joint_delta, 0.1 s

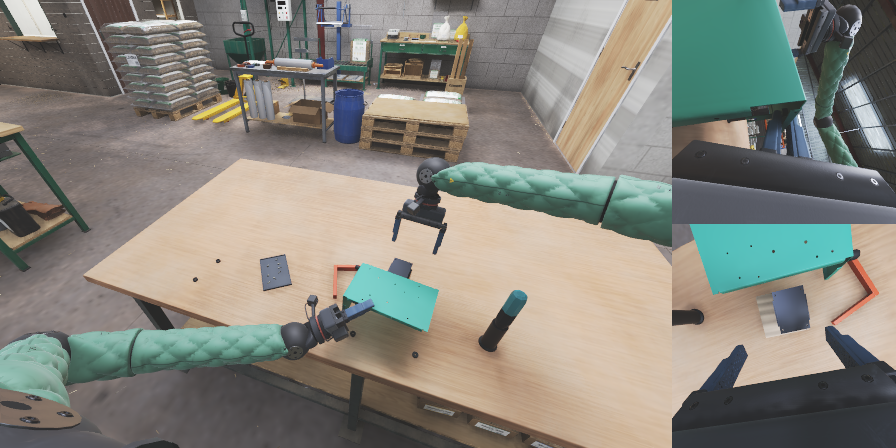R joints 88 24 -101 87 -77 82 -110, 789 -2 199, -25 4 -97, 15 99 0, 110. L joints 18 54 -63 121 59 27 -125, 573 82 149, 58 -77 26, -35 5 94, 9. Torso joints 749. Base. Camera 146 30 759, 74 24 -63, 31 -95 0

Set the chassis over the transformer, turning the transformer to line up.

L504498498496493506504492 B500500500
